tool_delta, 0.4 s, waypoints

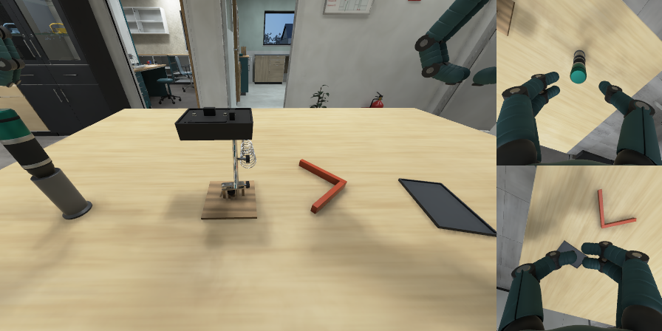R 260 35 218, 2 100 0, -50 1 87, 6, tips 0 -12 129, 12 11 131, -12 11 131. L -368 26 238, 1 100 0, -86 1 -51, 59, tips 0 39 145, 12 -38 147, -12 -38 146. Base. Head 0 35. Camera 285, 0 57 82, 100 0 0

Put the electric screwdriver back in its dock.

R500500500500500500501t500500500i500500500m500500500 L499499478500500500501t500500500i500500500m500500500 B500500500
